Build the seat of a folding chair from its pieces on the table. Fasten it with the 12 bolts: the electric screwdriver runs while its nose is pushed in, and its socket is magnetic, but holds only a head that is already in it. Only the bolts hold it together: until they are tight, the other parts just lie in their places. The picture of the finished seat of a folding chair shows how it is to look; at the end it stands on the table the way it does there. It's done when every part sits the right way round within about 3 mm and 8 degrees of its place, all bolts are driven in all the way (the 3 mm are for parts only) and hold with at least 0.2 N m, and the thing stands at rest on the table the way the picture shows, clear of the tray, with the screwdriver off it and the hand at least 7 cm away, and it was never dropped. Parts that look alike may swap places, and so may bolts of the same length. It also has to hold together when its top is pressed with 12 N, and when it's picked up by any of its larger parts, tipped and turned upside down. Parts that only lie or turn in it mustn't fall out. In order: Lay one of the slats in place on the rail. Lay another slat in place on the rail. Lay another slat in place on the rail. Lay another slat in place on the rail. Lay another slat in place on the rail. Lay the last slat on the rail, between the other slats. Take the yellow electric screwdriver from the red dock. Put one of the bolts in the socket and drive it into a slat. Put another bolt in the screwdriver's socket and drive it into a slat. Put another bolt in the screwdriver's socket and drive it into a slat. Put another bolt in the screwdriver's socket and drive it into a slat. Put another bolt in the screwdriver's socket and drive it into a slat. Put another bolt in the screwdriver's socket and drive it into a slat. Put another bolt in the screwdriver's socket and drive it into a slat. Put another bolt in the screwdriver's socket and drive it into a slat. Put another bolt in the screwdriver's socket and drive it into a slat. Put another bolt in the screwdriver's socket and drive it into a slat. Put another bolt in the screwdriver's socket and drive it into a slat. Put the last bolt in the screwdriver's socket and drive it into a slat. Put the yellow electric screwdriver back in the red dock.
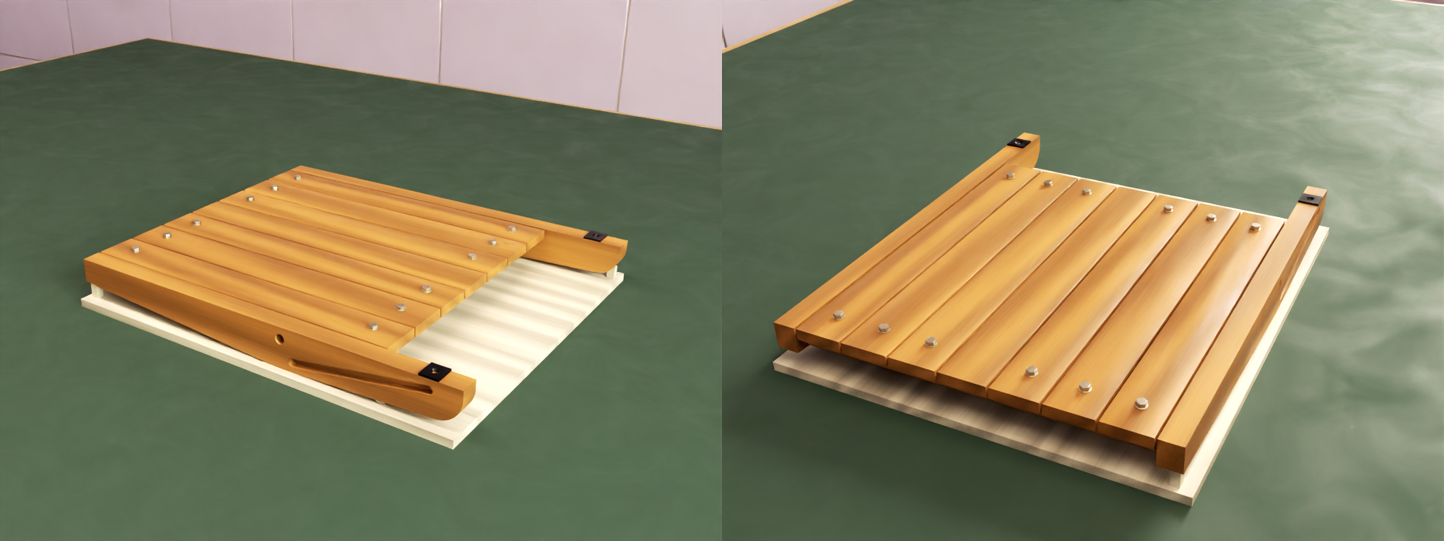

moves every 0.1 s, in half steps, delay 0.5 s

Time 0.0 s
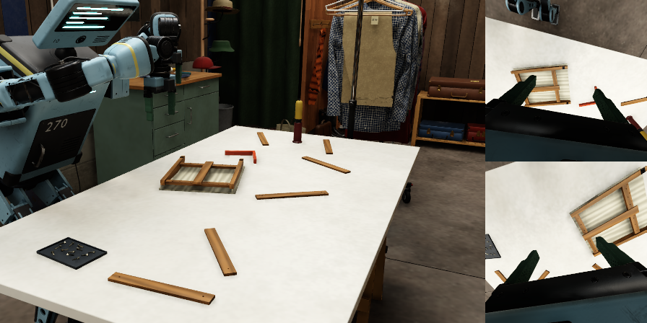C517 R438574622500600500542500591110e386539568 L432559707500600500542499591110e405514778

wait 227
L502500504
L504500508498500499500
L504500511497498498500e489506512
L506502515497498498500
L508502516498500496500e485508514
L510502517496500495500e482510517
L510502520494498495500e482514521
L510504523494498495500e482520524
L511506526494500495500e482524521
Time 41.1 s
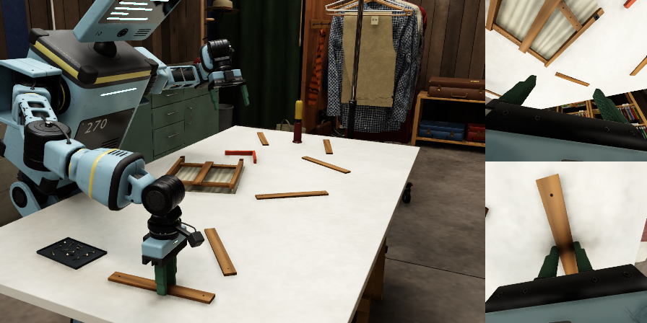C517 R463637473500600500465500406030e394566502 L494573670525591466589492544110e459555755

R512458554503500452500
R512456554504500451500
R509456554504500451500
R505454556503500452500
R505456556503500452500
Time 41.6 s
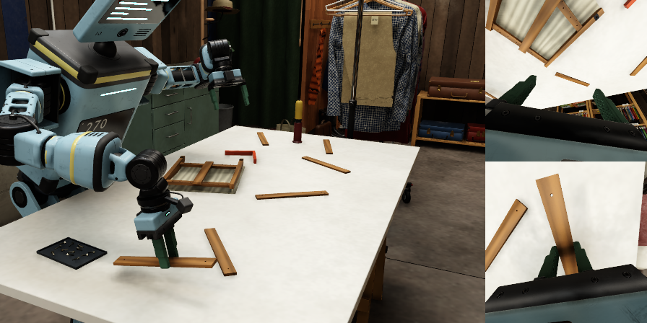C517 R465624481527596500466509406030e375562494 L494573670525591466589492544110e459555755

R505458554503498452500
R505456551503498452500
R504452548503500452500
R504454545502500457500
R503458542501498461500
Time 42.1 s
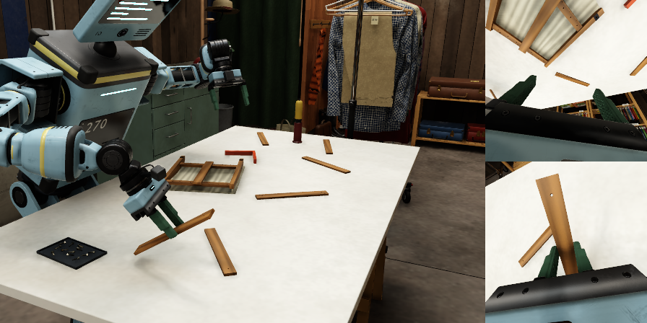C517 R467612496566575502474525407030e354561492 L494573670525591466589492544110e459555755

R504464538502498467500
R501472528502500474500e486534509
R502478524501500478500
R502480521502500481500e488554516
R500480517500500483500e487564520
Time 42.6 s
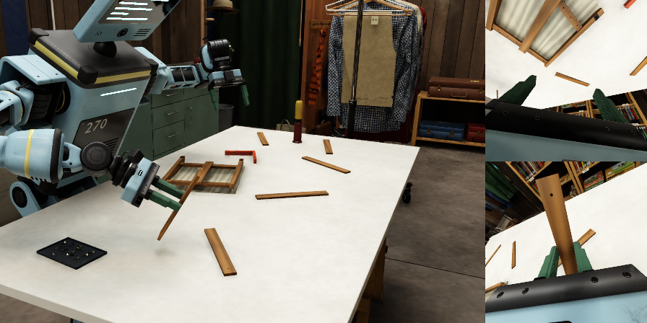C517 R469598510592539504489536407030e344564493 L494573670525591466589492544110e459555755

R496486512501502486500e486560522
R498490509500502490500
R499494504499500494500
R500498500
hold
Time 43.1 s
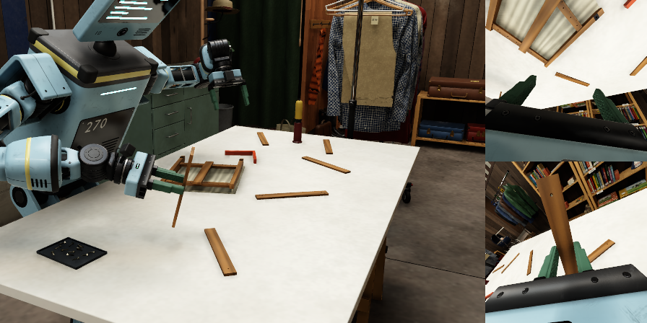C517 R469593516597523505496539408030e340576497 L494573670525591466589492544110e459555756

hold
hold
hold
hold
hold
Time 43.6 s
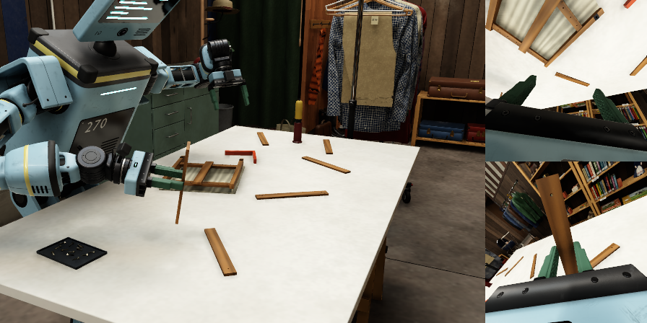C517 R468592517598518505497539408030e339580498 L494573670525591466589492544110e459555756

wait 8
B500502500
B500505500
B500510500
B500514500
B500518500
B500521500
B500525500
B500528501
B500531501
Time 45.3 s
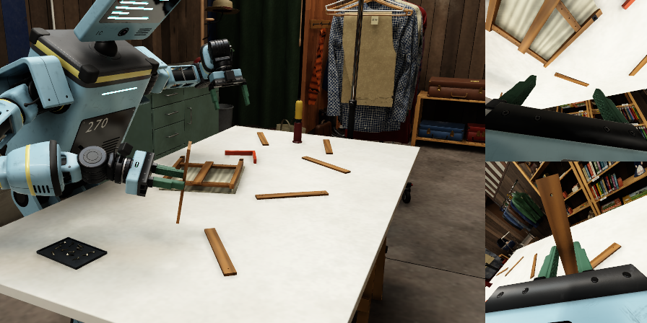C517 R470592521598518505497539408030e340580502 L495573673525591466589492544110e461555759

B500533500
B500535500
B500536500
B500537500
B500538500
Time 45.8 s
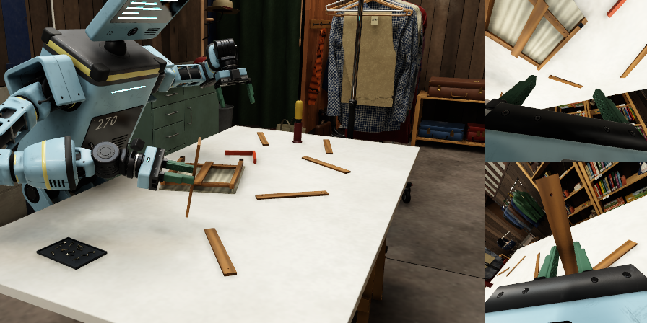C517 R476592534598518505498539408030e347580515 L501573686525591466589492544110e466555772

B500538501
B501537501
B501537500
B500536500
B500534500
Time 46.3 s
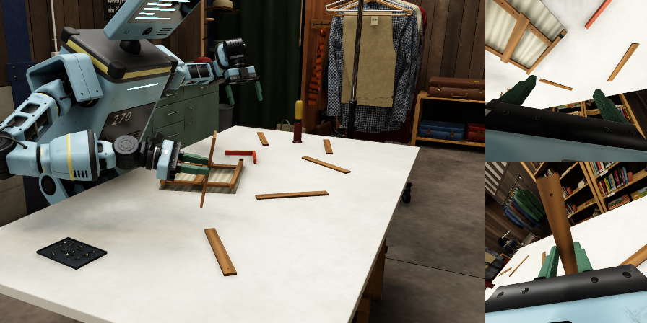C517 R484592552598518505497539408030e355580533 L509573704525591466589492544110e475555790

B500531501
B500528501
B500526500
B500523500
B500519500
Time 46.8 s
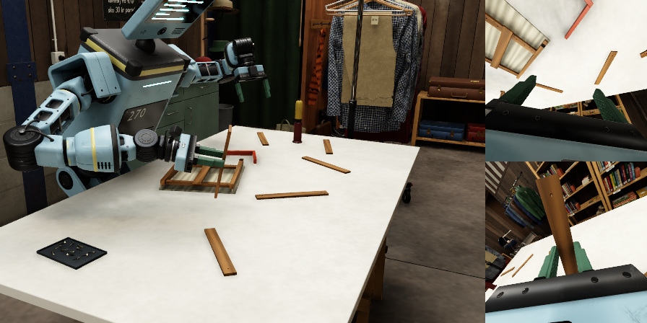C517 R493591570598518505498539408030e364580550 L518573722525591466589492544110e483555808

B500515500
B500511500
B500507500
hold
hold
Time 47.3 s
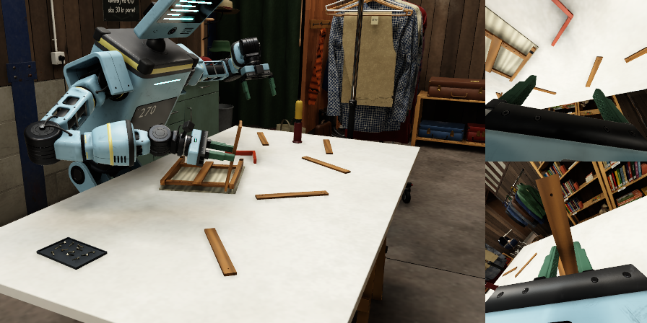C517 R499591582598518505498538408030e370580563 L524573735525591466589492544110e488555820

hold
hold
hold
hold
hold
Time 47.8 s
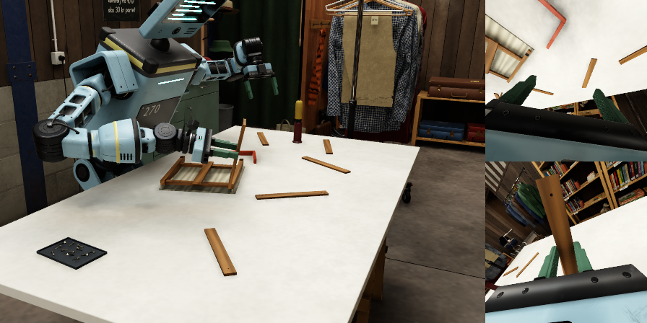C517 R500592585598518505498539408030e371580566 L525573738525591466589492544110e490555823

hold
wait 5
R501502508505502506500
R504508518512502514500e514502498
R506512532519506524500
R507520548528510533500
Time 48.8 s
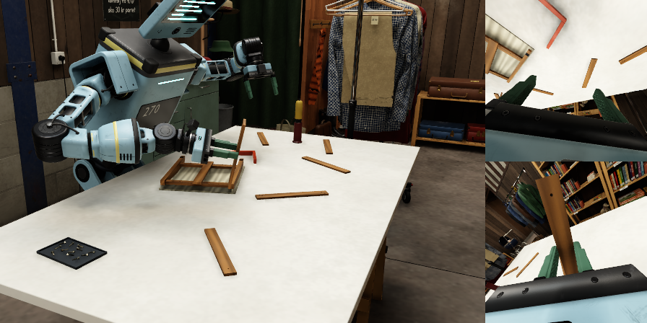C517 R500592585598518505498539408030e371580566 L525573738525591466589492544110e490555823

R508522556531512538500
R507524558532514541500
R504522558532516541500e577524507
R504522558530520540500
R501522558526522539500
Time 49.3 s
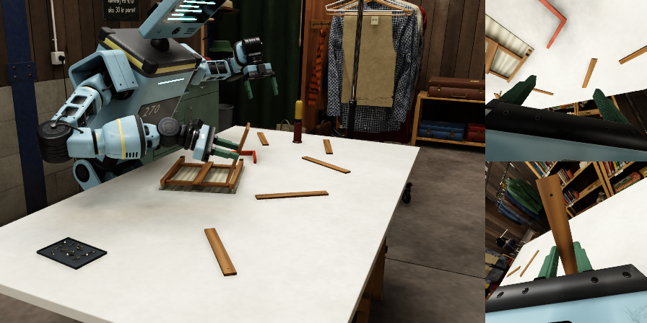C517 R501594592594533504486550415030e377582565 L525573738525591466589492544110e490555823

R496522559525524541500e587514520
R487522560523526540500
R485522561520526540500e584506528
R479524564520528540500
R474522565517532540500
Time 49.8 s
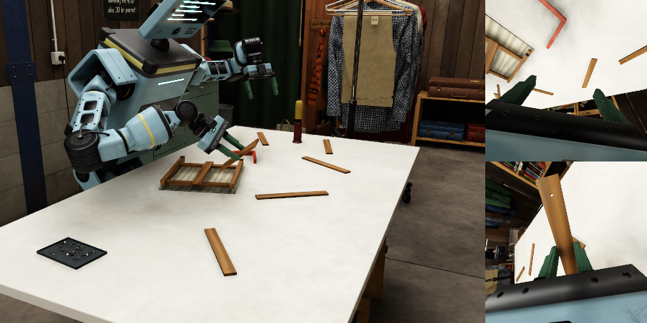C517 R502601608576565504452560436030e397589568 L525573738525591466589492544110e490555823

R467522571515532541500
R462518574513532540500e573494539
R462516574511534538500e569476531
R463514573509536539500e566472532
R463516570506536539500e563472537
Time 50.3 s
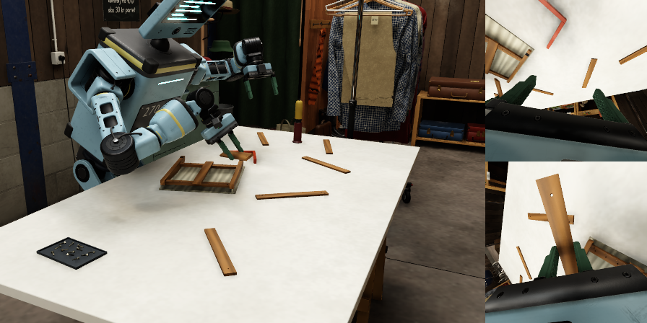C517 R497607625548588502418546465030e420592577 L525573738525591466589492544110e490555823

R465516567503534537500e557472535
R475522551501526528500e539478524
R486528529501514516500e518484506
R492526511502506507500e504488495
R496520502e497492490
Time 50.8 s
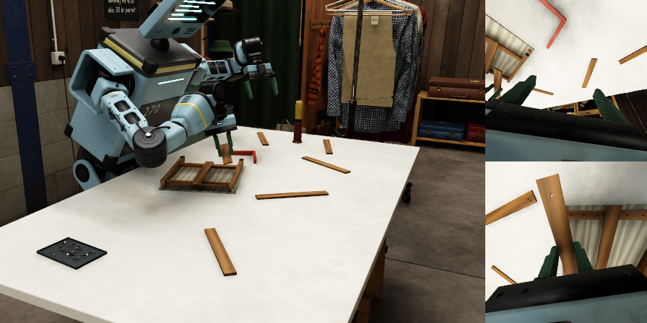C517 R487611645514599500401514497030e438588587 L525573738525591466589492544110e490555823

R500512500
hold
hold
hold
hold
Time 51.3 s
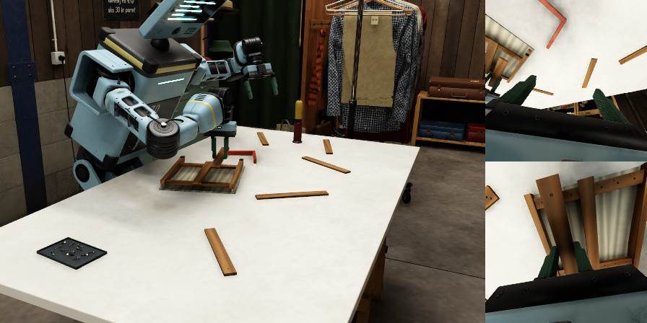C517 R483617652500600500401500511030e443583590 L525573738525591466589492544110e490555823

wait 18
R500510500e498494496
R500532500e496492492
R500548500e493498492
R500552500
R500544500
R498532499
R498518499
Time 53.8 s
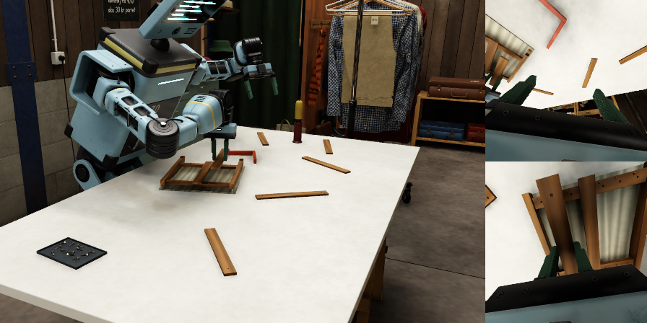C517 R483621652500600500401500510030e443582589 L525573738525591466589492544110e490555823

R500510500
R500506500
R498504499500502500500
hold
R497502500
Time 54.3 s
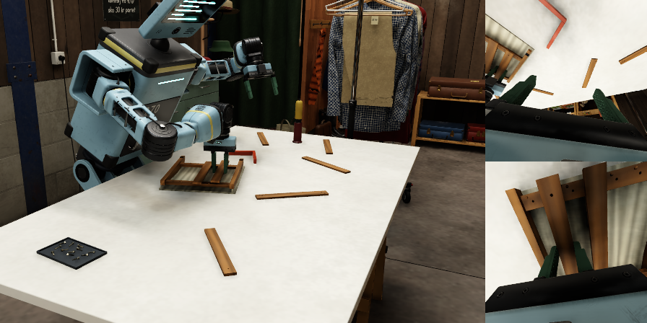C517 R483631652500600500401500511030e441586588 L525573738525591466589492544110e490555823

hold
hold
hold
R500502500
hold
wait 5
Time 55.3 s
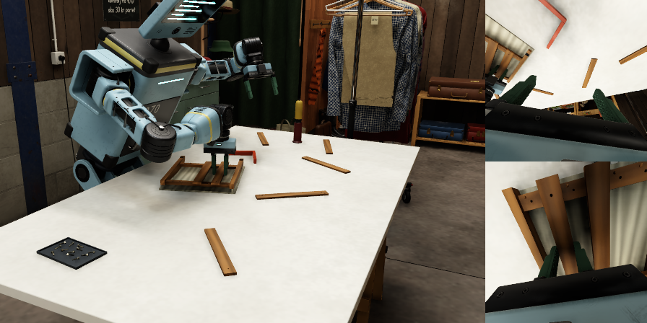C517 R483632652500600501401500511030e440586588 L525573738525591466589492544110e490555823

hold
R501502498
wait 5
R500502500500500500515
R500502500500500500506
R500498500
R498486499
R498474499500500500505
R499458502
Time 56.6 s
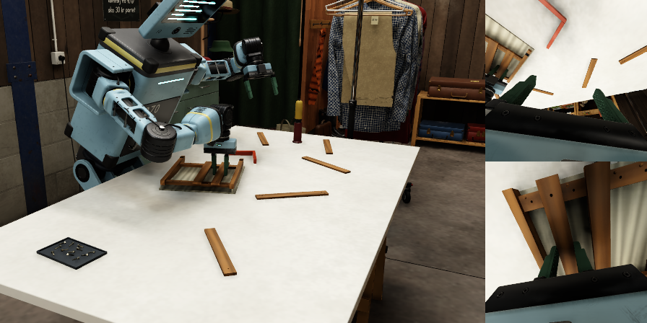C517 R483632652500600500401500511039e441586589 L525573738525591466589492544110e490555823

R499444502500500500507
R502436501e516460495
R502438501e520442490
R502452501
R500470500
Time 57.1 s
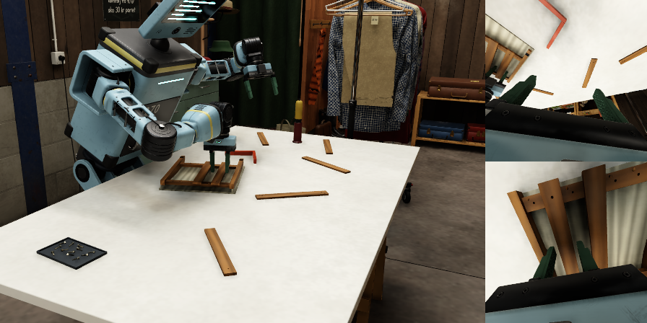C517 R483627652500600500401500511041e442584588 L525573738525591466589492544110e490555823

R500484500
R500496500500500500505
hold
R500502500500500500497
hold
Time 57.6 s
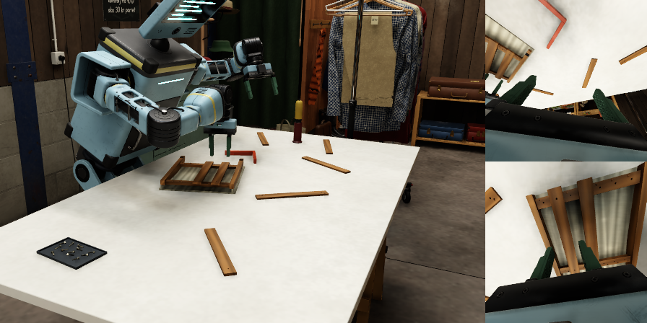C517 R483613652500600500401500511048e445574587 L525573738525591466589492544110e490555823

hold
hold
hold
hold
hold
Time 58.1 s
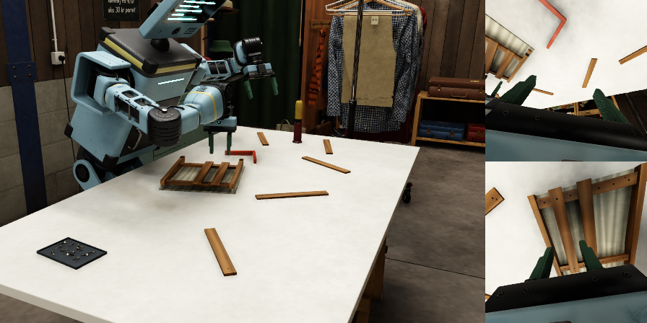C517 R483613652500600500401500511050e446574587 L525573738525591466589492544110e490555823

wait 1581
R505500496500496500500
R518500489500482500500
R536502479500466500505
R554504471500450500500
R566504465500438500500
R570506463500434500500
R569506461500432500500
R567504460501432498500
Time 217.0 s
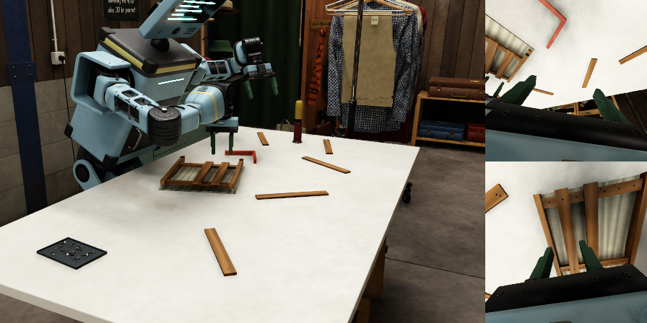C517 R487613650500600500400500498053e446573587 L525573738525591466589492544110e490555823

R567502460501432498500
R568502459498432499500
R571502461500432497504
R571504461500434497500
R571504461498434499500
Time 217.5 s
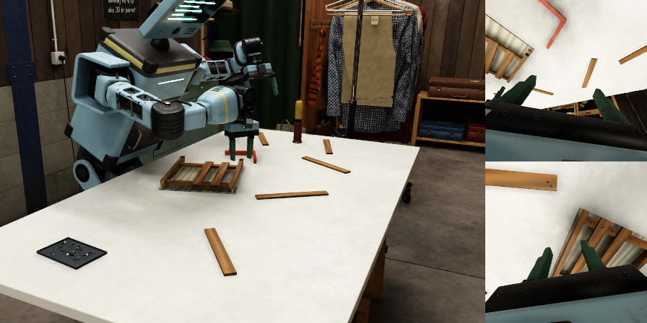C517 R507614638499600500423499436055e449568589 L525573738525591466589492544110e490555823

R573506459500432500500
R570504463501434498500
R559502467500442497500
R545502473498454499503
R532502481498468499500
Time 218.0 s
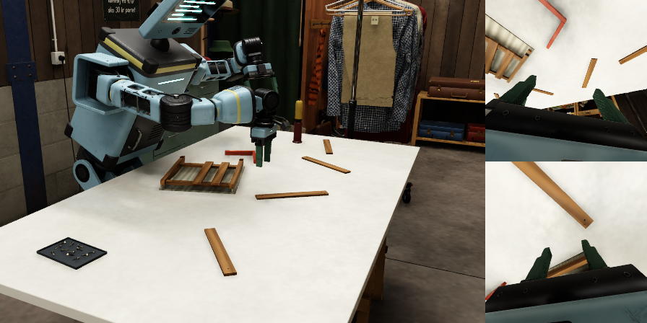C517 R527615627499600500476499403059e456564596 L525573738525591466589492544110e490555823

R518502489498482499496
R509500494
R503500500501498498500
hold
R500500500500500500500
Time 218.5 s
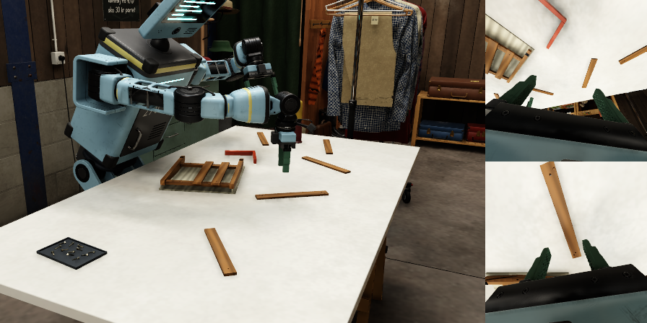C517 R539616620499600500517500401062e463560609 L525573738525591466589492544110e490555823

R500500500
hold
hold
hold
hold
